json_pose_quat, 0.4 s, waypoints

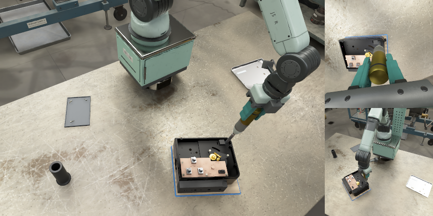R 490 17 245, -11 -8 -99, 42 90 -12, 33. Camera 662 -489 829, -46 40 -80, 57 82 8
{"arm": {"position": [0.490, 0.017, 0.245], "rotation": [0.044, -0.221, -0.973, 0.053], "gripper": 0.033}}

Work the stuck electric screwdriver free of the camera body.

{"arm": {"position": [0.491, 0.019, 0.246], "rotation": [0.045, -0.220, -0.972, 0.064], "gripper": 0.000}}
